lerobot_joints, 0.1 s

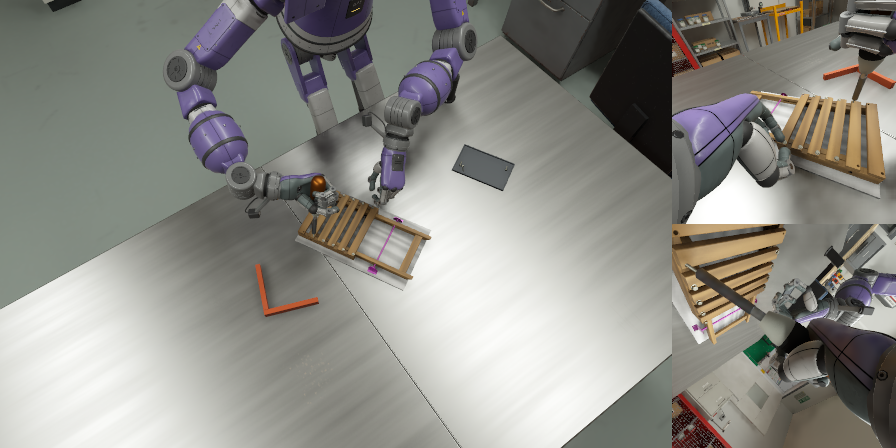R joints 3 57 7 94 -34 51 -22, 470 -340 182, 97 26 3, -24 93 -28, 0, tips 36 65 102, 20 37 70, 6 35 70, -9 32 64. L joints 55 3 -67 89 16 -58 60, 421 -204 57, -14 -40 -91, -94 34 0, 3, tips 18 -34 107, 18 -60 108, 7 -44 74, -10 -40 66. Torso joints 458. Base. Camera 899 -590 1100, -39 22 -89, 55 84 -3
{"right_j1.pos": 3.3, "right_j2.pos": 56.6, "right_j3.pos": 7.0, "right_j4.pos": 93.7, "right_j5.pos": -33.8, "right_j6.pos": 51.0, "right_j7.pos": -22.3, "right_grip.pos": 0, "right_thumb_x.pos": 35.8, "right_thumb_y.pos": 65.3, "right_thumb_z.pos": 101.9, "right_index_x.pos": 19.6, "right_index_y.pos": 36.6, "right_index_z.pos": 69.8, "right_middle_x.pos": 5.8, "right_middle_y.pos": 35.4, "right_middle_z.pos": 69.5, "right_ring_x.pos": -9.0, "right_ring_y.pos": 31.9, "right_ring_z.pos": 63.6, "left_j1.pos": 55.5, "left_j2.pos": 3.3, "left_j3.pos": -66.8, "left_j4.pos": 89.3, "left_j5.pos": 15.8, "left_j6.pos": -57.9, "left_j7.pos": 60.0, "left_grip.pos": 3, "left_thumb_x.pos": 17.5, "left_thumb_y.pos": -34.1, "left_thumb_z.pos": 106.6, "left_index_x.pos": 18.0, "left_index_y.pos": -60.5, "left_index_z.pos": 107.7, "left_middle_x.pos": 6.6, "left_middle_y.pos": -43.8, "left_middle_z.pos": 74.1, "left_ring_x.pos": -10.1, "left_ring_y.pos": -39.8, "left_ring_z.pos": 65.7, "t1.pos": 457.6, "forward.pos": 0.0, "left.pos": 0.0, "turn_left.pos": 0.0}

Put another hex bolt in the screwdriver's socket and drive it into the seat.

{"right_j1.pos": 7.4, "right_j2.pos": 57.1, "right_j3.pos": 4.8, "right_j4.pos": 88.7, "right_j5.pos": -31.0, "right_j6.pos": 54.9, "right_j7.pos": -18.8, "right_grip.pos": 0, "right_thumb_x.pos": 33.5, "right_thumb_y.pos": 70.7, "right_thumb_z.pos": 98.9, "right_index_x.pos": 21.0, "right_index_y.pos": 45.6, "right_index_z.pos": 54.7, "right_middle_x.pos": 5.3, "right_middle_y.pos": 45.3, "right_middle_z.pos": 56.4, "right_ring_x.pos": -10.1, "right_ring_y.pos": 43.7, "right_ring_z.pos": 54.3, "left_j1.pos": 55.5, "left_j2.pos": 3.3, "left_j3.pos": -66.8, "left_j4.pos": 89.4, "left_j5.pos": 15.8, "left_j6.pos": -57.9, "left_j7.pos": 60.0, "left_grip.pos": 3, "left_thumb_x.pos": 17.7, "left_thumb_y.pos": -34.2, "left_thumb_z.pos": 106.6, "left_index_x.pos": 17.9, "left_index_y.pos": -60.3, "left_index_z.pos": 107.6, "left_middle_x.pos": 6.5, "left_middle_y.pos": -43.5, "left_middle_z.pos": 73.8, "left_ring_x.pos": -10.0, "left_ring_y.pos": -39.9, "left_ring_z.pos": 65.6, "t1.pos": 457.7, "forward.pos": 0.0, "left.pos": 0.0, "turn_left.pos": 0.0}
